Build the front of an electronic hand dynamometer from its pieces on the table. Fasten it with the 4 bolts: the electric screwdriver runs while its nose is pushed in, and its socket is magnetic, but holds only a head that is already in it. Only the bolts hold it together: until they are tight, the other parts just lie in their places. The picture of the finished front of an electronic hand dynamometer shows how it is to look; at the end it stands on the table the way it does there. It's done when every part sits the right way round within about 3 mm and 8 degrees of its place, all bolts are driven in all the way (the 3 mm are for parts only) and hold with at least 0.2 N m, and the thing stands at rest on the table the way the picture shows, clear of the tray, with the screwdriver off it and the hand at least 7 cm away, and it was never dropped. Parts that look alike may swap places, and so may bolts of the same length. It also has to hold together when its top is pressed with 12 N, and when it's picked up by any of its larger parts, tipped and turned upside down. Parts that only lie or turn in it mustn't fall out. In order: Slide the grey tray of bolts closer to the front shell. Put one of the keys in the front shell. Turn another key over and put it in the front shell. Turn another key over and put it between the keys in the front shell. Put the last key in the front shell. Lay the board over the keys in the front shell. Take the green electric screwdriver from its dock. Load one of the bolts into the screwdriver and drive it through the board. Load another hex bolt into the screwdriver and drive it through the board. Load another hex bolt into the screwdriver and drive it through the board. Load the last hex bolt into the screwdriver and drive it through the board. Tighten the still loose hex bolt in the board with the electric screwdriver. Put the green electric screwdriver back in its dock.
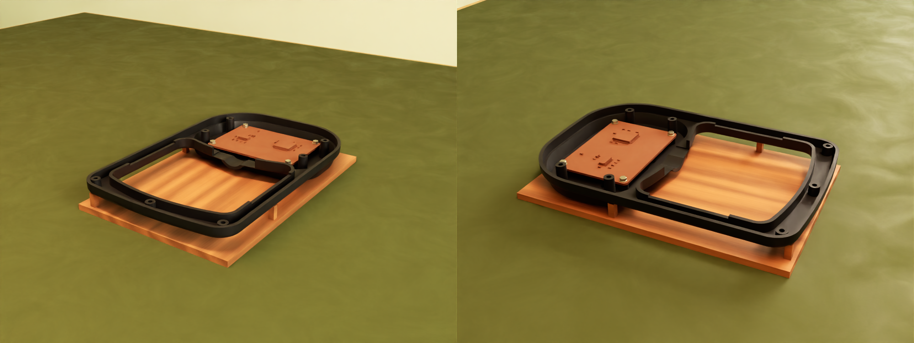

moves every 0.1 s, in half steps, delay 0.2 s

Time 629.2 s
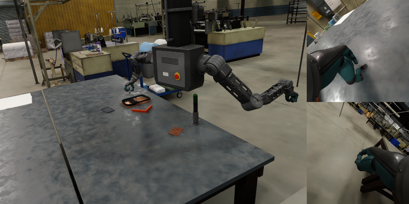C521 R743681645507600504586492551000t533578594i528610622m506540564r490538559e645643579 L425693823498600501600502501009t518470606i518437608m506456574r490460566e461593748

L502510506500500504500
L500512504
L500512502
L498510502
L498508502
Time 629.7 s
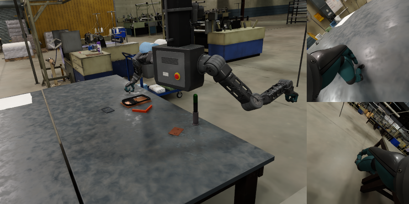C521 R743681645507600504586492551000t533578594i528610622m506540564r490538559e644643579 L425696824495600501600505501009t518470606i518437608m506456574r490460566e465597750

L500506500
L500504500
L500504500
L500504500
L500506500
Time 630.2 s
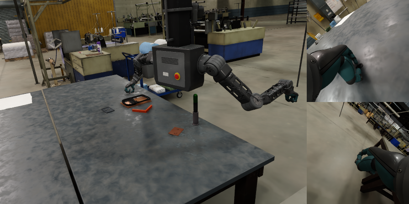C521 R743681645507600504586492551000t533578594i528610622m506540564r490538559e644643579 L425698825495600501600505500009t518470606i518437608m506456574r490460566e467599751

hold
L500506500
L500500500
Lt500500501
hold
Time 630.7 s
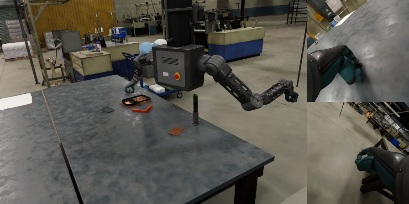C521 R743681645507600504586492551000t533578594i528610622m506540564r490538559e644643579 L425699825495600501600505501009t517470606i518437608m506456574r490460566e468600751

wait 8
L500502500
hold
hold
Lt500498500i500502500
Lt500495500i500505500
hold
Li501505500
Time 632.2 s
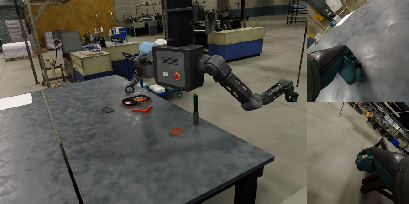C521 R743681645507600504586492551000t533578594i528610622m506540564r490538559e644643579 L425699825495600501600505500007t517469606i518437608m506457574r490460566e468600751

Lt501500500i501505500
Lt500502499i500502499
Lt500499498i500503498m500500497r500500498
Lt500497498i500502498r500500497
Lt501496499i501503499m500500497r500500497
